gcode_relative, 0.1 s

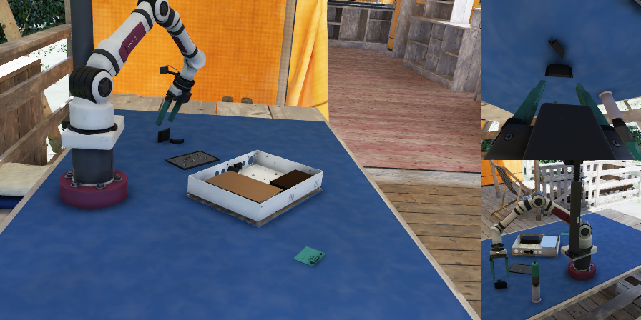R 138 458 77, -38 16 -91, -49 -87 5, 63. Camera 283 -1167 557, 7 93 -35, 100 -5 8

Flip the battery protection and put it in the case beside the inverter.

G91 G1 X3.4 Y-1.9 Z-2.8 A3.3 B5.2 C-0.1 S63.3
